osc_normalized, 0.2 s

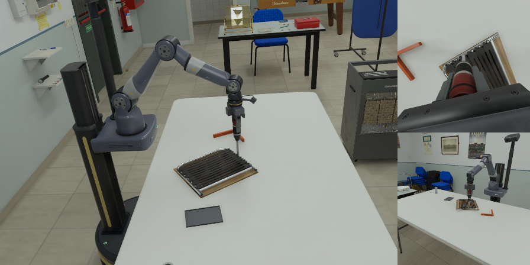R 610 -92 182, 0 0 -100, 36 -93 0, 37. Base. Camera 640 -1583 986, -12 87 -48, 99 9 -10

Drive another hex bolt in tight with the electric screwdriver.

[0.002, 0.004, 0.031, 0.000, 0.001, 0.032, 0.99, 0.000, 0.000, 0.000]
